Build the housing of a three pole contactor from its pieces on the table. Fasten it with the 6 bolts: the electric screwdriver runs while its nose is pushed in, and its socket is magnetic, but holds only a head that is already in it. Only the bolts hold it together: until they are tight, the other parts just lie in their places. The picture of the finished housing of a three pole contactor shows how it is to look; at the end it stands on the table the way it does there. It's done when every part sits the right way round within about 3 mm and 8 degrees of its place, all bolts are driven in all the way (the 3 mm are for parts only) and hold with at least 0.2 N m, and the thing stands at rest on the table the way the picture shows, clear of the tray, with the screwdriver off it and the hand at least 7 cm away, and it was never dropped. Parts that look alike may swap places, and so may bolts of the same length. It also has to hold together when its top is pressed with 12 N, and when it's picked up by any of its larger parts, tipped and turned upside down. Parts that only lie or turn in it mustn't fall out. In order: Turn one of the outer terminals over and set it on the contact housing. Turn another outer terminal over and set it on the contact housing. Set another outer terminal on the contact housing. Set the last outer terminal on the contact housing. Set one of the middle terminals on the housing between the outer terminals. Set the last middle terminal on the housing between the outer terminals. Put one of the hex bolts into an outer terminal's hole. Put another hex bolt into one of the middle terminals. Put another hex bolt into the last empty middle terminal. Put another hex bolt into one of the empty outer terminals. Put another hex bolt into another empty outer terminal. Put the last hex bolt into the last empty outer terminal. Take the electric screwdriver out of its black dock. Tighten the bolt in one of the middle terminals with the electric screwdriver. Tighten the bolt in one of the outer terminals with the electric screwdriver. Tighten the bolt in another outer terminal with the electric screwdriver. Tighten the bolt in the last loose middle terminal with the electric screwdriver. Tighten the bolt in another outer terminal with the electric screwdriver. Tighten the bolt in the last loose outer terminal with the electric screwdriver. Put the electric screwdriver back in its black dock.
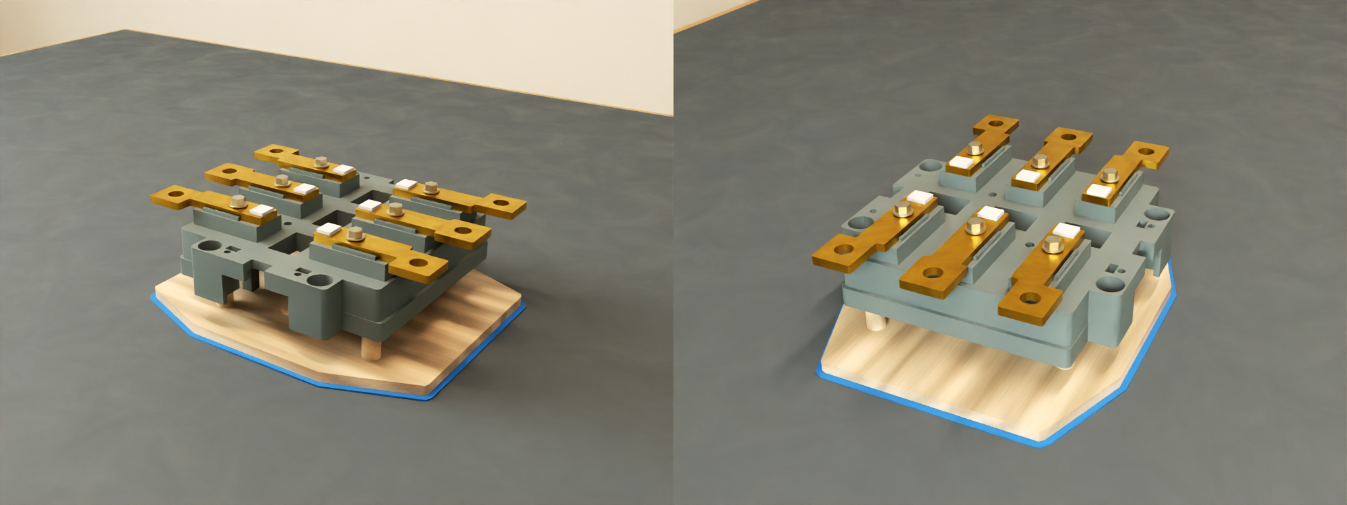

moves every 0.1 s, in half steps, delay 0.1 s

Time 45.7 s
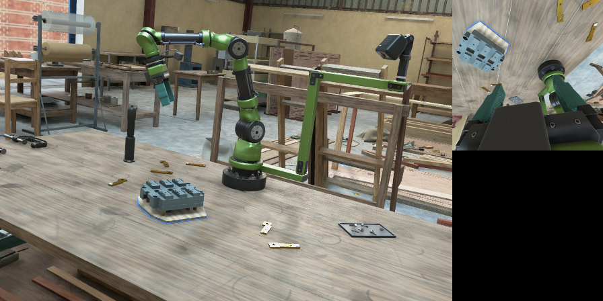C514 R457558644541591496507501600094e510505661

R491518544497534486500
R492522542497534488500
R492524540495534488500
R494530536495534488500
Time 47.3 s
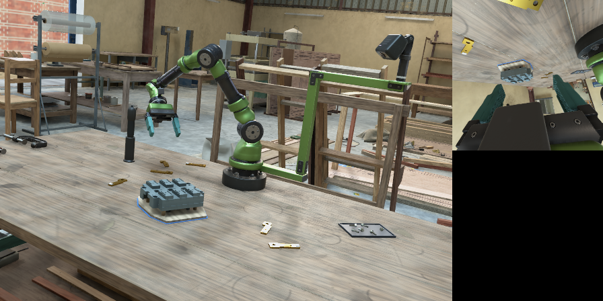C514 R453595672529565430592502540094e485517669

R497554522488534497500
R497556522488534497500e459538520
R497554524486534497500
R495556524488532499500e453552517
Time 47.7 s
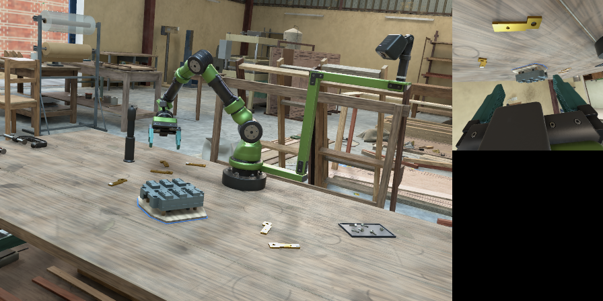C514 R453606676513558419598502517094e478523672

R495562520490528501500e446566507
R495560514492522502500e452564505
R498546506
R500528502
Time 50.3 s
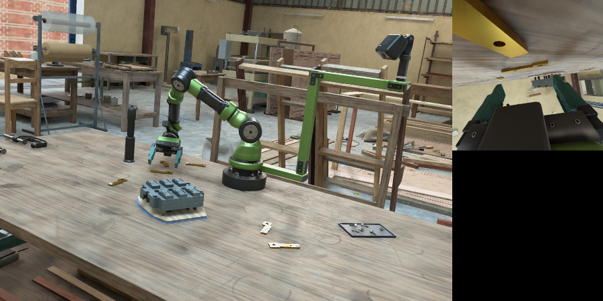C514 R451624680494550413600503495094e464540676

R498524500
R498518500
R500512500
hold
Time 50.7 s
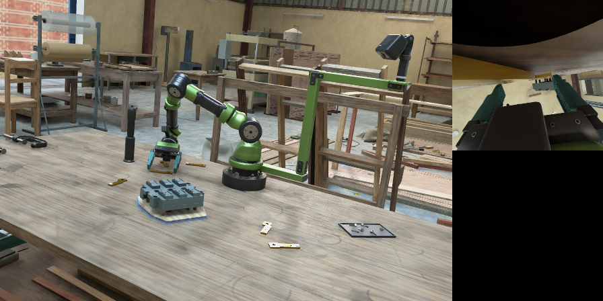C514 R451629680494549413600503495094e461546676

hold
hold
R500502500500500500500
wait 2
R500500500500500500460
R500500500500500500460
R500500500500500502460
hold
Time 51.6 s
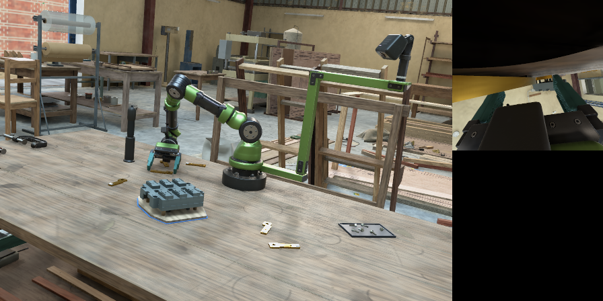C514 R451630680495549413600502495094e461546676

hold
R500502500500500500490
R500502500500500500490
R500502500502500500490
hold
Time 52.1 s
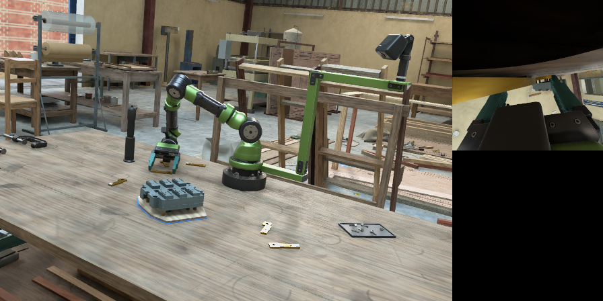C514 R451630680495549413600502495085e461546676

hold
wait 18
R500500500
R500492500
R500480498
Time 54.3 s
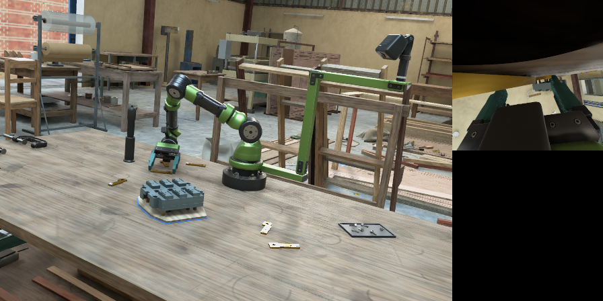C514 R451630680495550413600502495085e461546676

R496472494508502500500
R495472490520506499500
R493482484528506498500e515482413
R493494482530506496500
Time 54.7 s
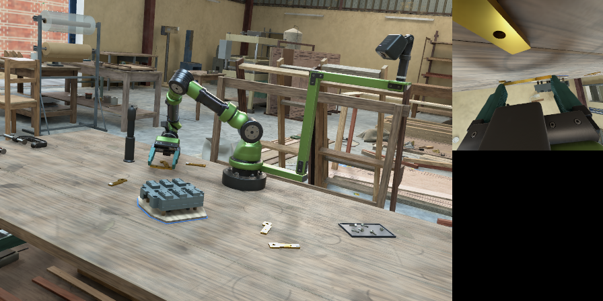C514 R450624678492561421600503492085e465540663

R495502484532508494500
R495504484534510496500
R493502482534508496500
R493502482534508494500
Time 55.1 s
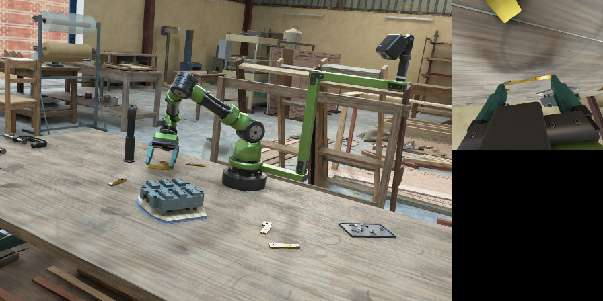C514 R449624675490577437599502487085e468541647

R493504484534508494500
R493504486534508494500e537554406
R495502484533508492500
R495502482533508492500
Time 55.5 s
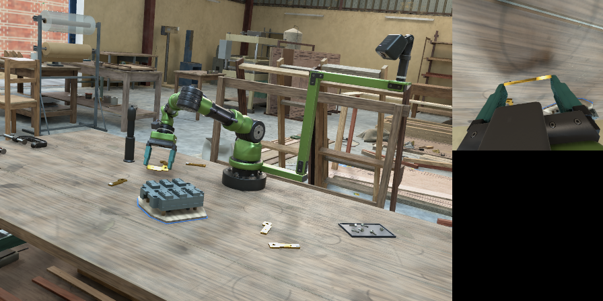C514 R447625671491592461598501481085e476550625

R495502484535508492500
R495502486535508492500
R495502484533508492500
R495500484533508492500
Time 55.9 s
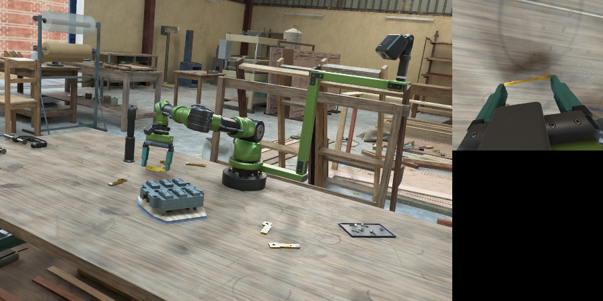C514 R446625668496599486597501475085e487564610

R497498484533508490500e542568466
R499500484533508490500
R499500484533508490500
R497498484533508488500
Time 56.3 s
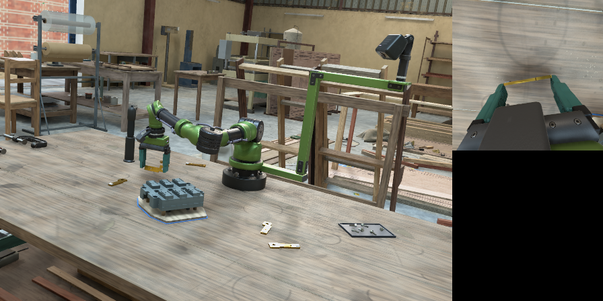C514 R445625664504599515595501468085e498581601

R495496484533508486500
R497496486533508488500
R499502486529508488500
R497508486527506488500
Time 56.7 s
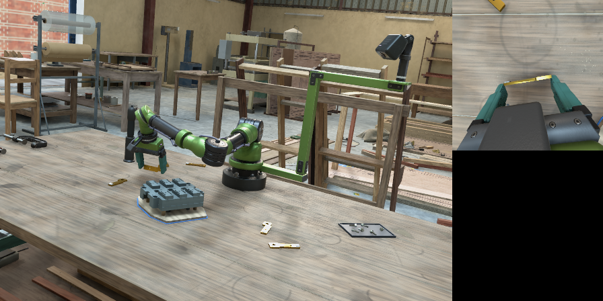C514 R445625660515591538593500463085e502588600

R497514490519504491500
R498520496510502497500
R500516500
hold
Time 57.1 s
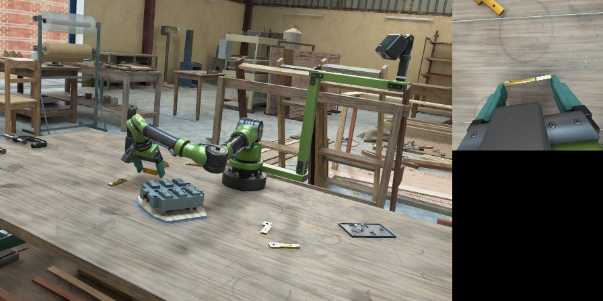C514 R444628659519587546592500461085e502593601

hold
R500500500
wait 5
R500500500
R500504500
R498508498498500500500
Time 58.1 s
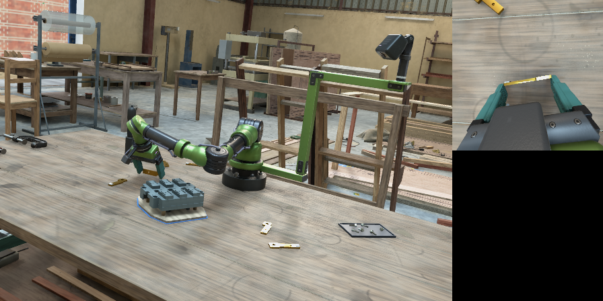C514 R444629659519587546592500461085e502593601

R498510498
R500508500498500502500
R500508502
R500508500
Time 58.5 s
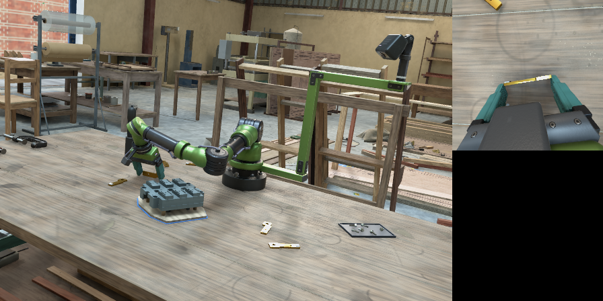C514 R444630659519588545592500461085e502594601

R500510500
R500508498
R500500500
hold
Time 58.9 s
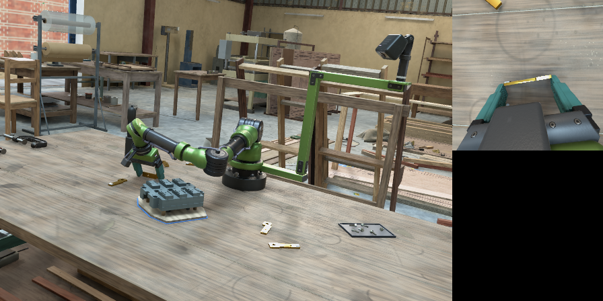C514 R444631659519587545592500461085e503595601

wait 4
R500500500500500500514
hold
hold
hold
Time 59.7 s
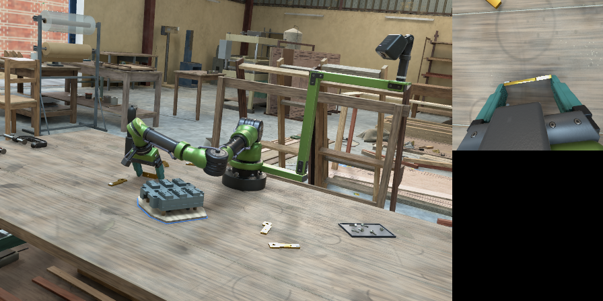C514 R444631659519588545592500461087e503595601

hold
R500500500498500500500
R500498500494500502500
R500496500488500505500
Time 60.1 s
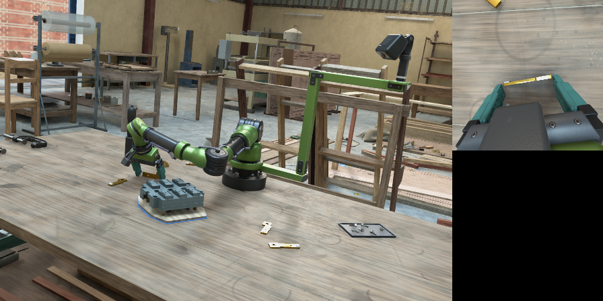C514 R444631659518588544592500461094e502594601

R500496500479500509500
R502498502473500512500
R502498502471500512500
R502498502469500512500
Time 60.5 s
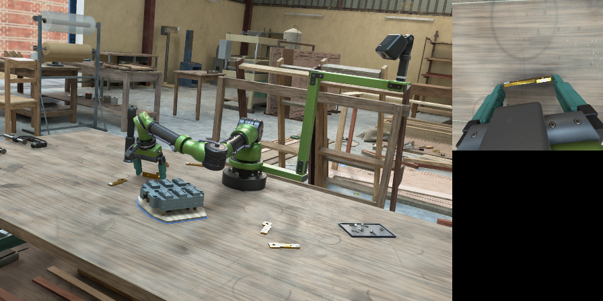C514 R444630659511596526592500461094e501588601

R502502502467500514500
R500502502467500514500e482472507
R500500502469500514500
R500498500467500514500
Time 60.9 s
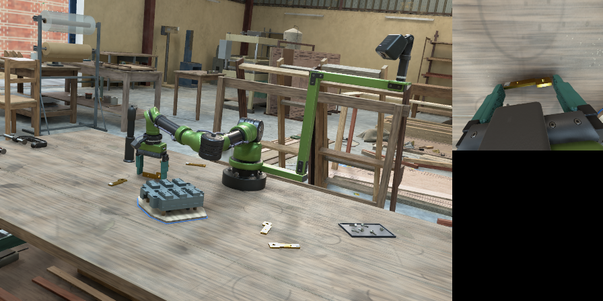C514 R444631660501600504592500461094e498583601

R500498500467500514500
R500496500469500512500
R500494502469500512500
R500496502467500514500
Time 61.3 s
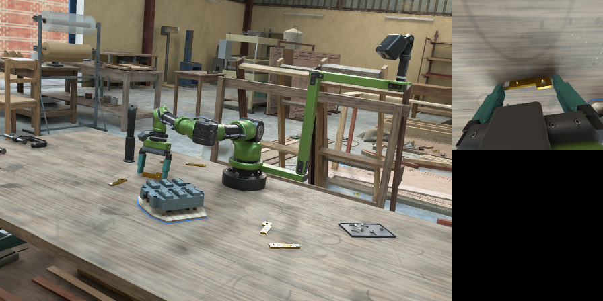C514 R445630660490597477592500461094e490570606

R502496502467500514500
R502496502467500512500
R500494502467500512500e457454550
R500494502469500514500
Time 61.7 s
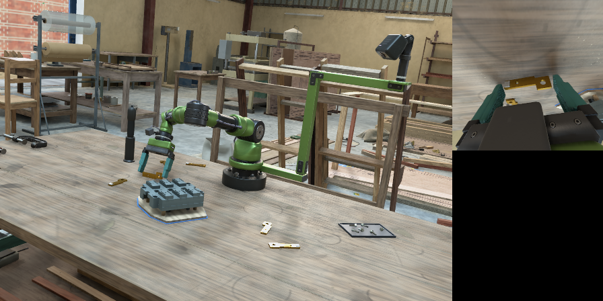C514 R445629660482588456592500461094e483560613

R502496502469500514500
R500498502467500512500
R500500502467500512500
R500502502471500512500
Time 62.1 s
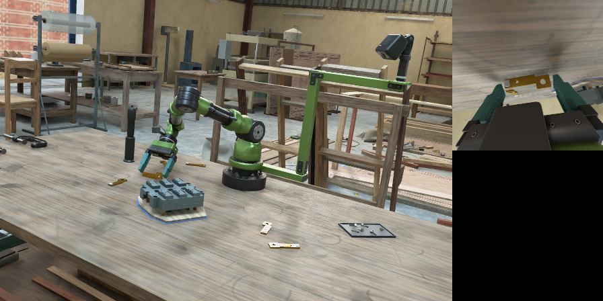C514 R445628660473572436592500461094e474551628

R500502502473500512500
R500502502479500509500
R500502500486500505500
R500500500492500504500
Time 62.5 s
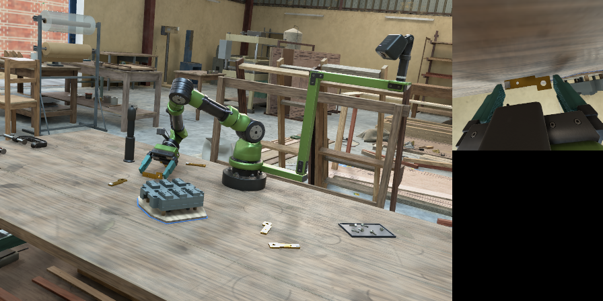C514 R445629660468557424592500461094e467546643

hold
hold
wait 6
R500502500
R500506500
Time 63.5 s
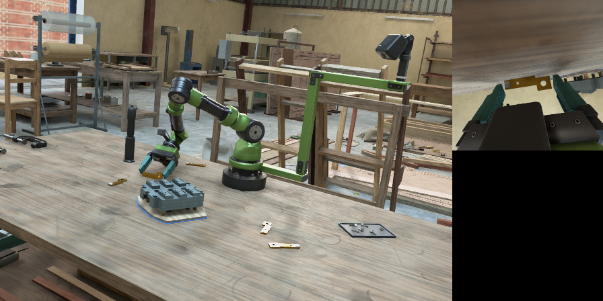C514 R445629660467555423592500461094e466546646

R500508502
hold
hold
R500500500500502500460
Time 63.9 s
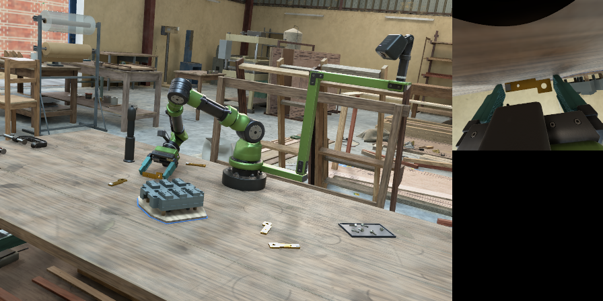C514 R445630661467554423592500461094e465547647

R500500500500502500460
R500500500500500500460
hold
R500500500500500500490
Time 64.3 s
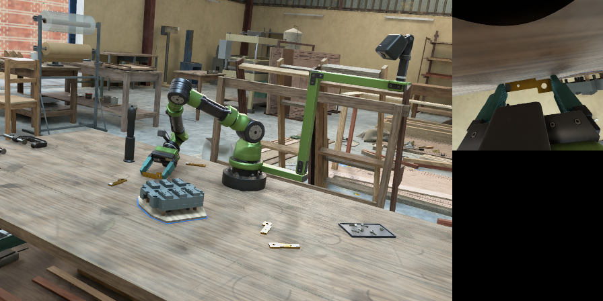C514 R445630661467554423592500461085e465547647

R500500500500500500490
R500500500500500500490
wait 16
R500492500
R500480498
R503466488504502498500
R506452472512504495500e550474425
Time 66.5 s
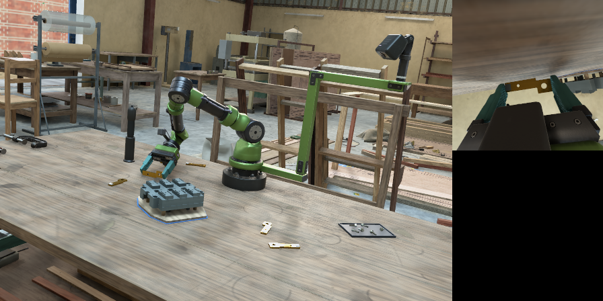C514 R445628661467555423592500460085e466545646

R509456456521508489500
R511474443525510487500
R514486435527512486500
R512488435529512484500
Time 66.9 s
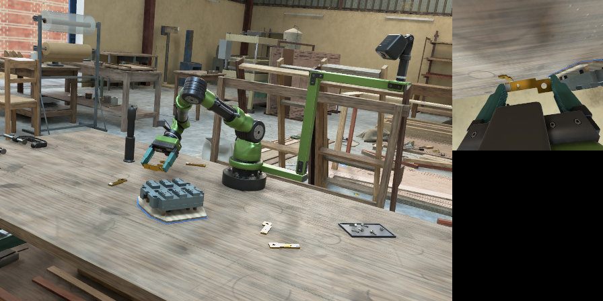C514 R447620652467567434589500455085e482544623

R512486435529512484500
R514484433527512484500e621590419
R518484433525512483500
R518486435525512483500
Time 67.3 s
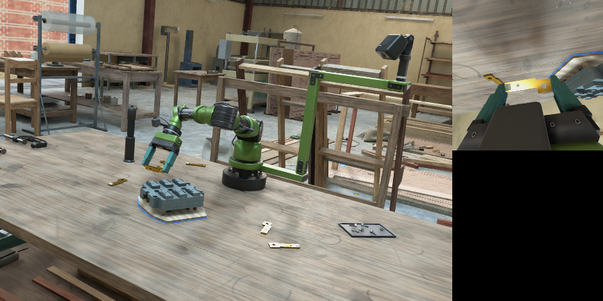C514 R450616636472586457584500446085e515566597

R518486437525514481500
R516484437525514479500
R516482435525512479500
R520484435525512479500
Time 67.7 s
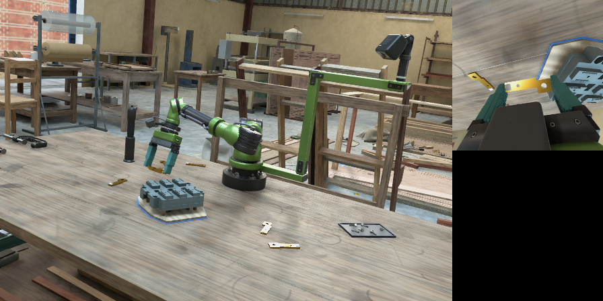C514 R454613622482596478578500438085e529575594

R522486437525514477500
R520486437523514477500
R520488435521512477500
R522492435521512477500
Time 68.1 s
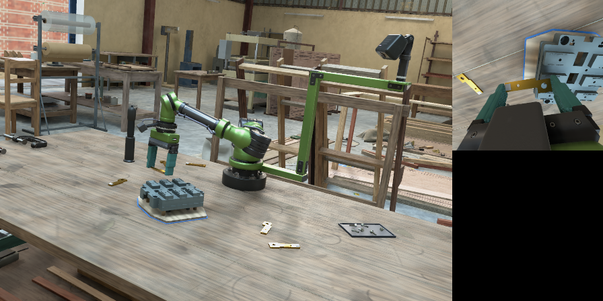C514 R458609608497600498572501430085e533574594

R522492435521512475500
R520494435521512475500
R520496433521512475500e467448508
R522498431520512473500e457438514
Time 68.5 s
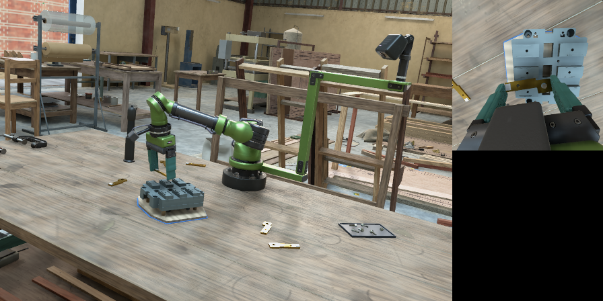C514 R463608593516598515565501424085e528565595

R522498429518512473500e441442519
R520498429520514473500e425456524
R520500433517512477500e414474525
R520508439513510479500
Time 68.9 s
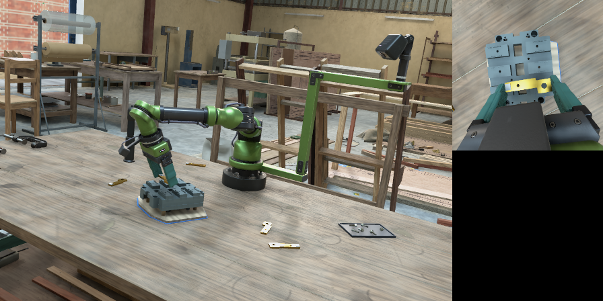C514 R467608580535590526558501419085e517556598

R514516459507508484500e435510518
R507524482502504492500
R502520496
hold
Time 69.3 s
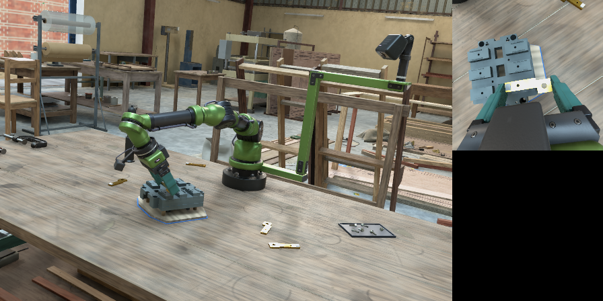C514 R470610570546584529554500416085e504557602

hold
R500502500
hold
hold
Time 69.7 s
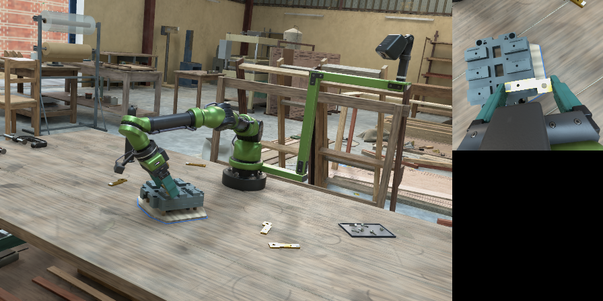C514 R470612570546584529554500416085e504558602

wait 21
R498502500
R496506500502500500500e492500504
R496510500
R498508498
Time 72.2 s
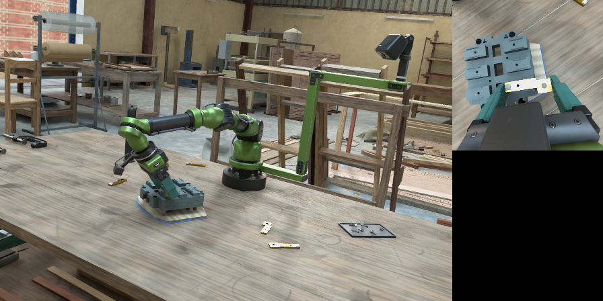C514 R470613570546583530554501416085e503558602

R498508498e498498502
R498508500
R500506500
R502504498e500494502
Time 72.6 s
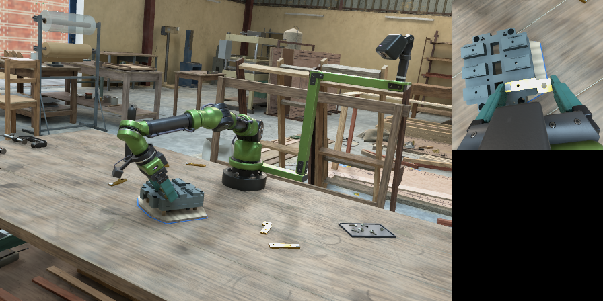C514 R469615570546584530554501416085e502559602

hold
R502500498
hold
hold
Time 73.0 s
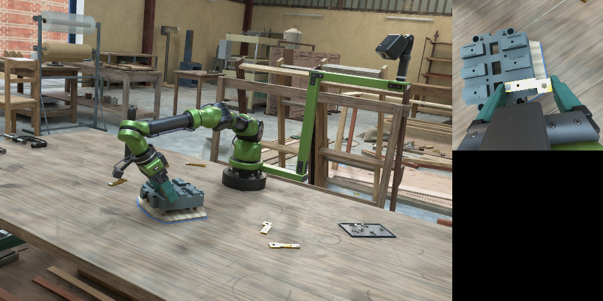C514 R469615570546584530554501416085e502558603

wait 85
R502500498500500500514
hold
hold
hold
hold
hold
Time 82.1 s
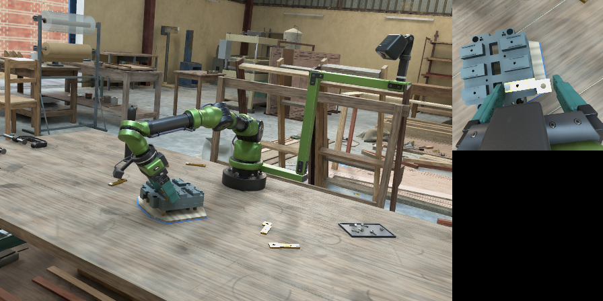C514 R470615570546584530554501416094e502558603

R498494500
R496484500
R493472512498498502500e497468512
R488464537496492504500
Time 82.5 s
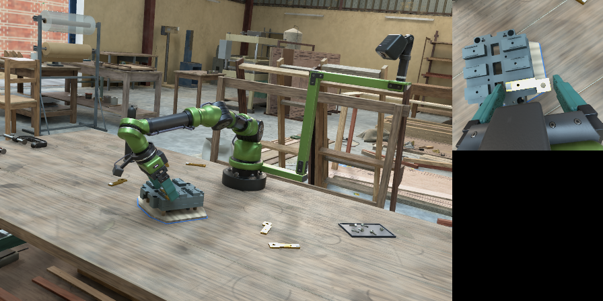C514 R469613570546584530554501416094e501558603

R486470565496484506494e535430514
R487486587496478508500
R488498599494474508489
R486502601493474510500
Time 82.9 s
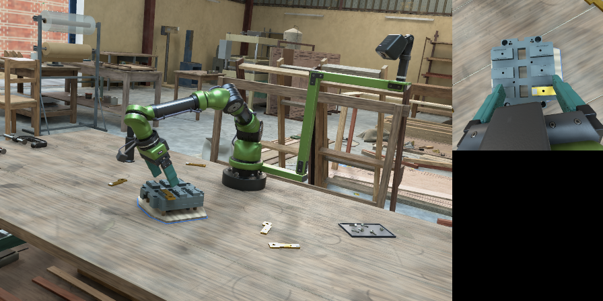C514 R466608585538587532564500423085e508544606

R486502601493476510496
R484502601492476508500
R484502603492474508496
R486504605492474508500
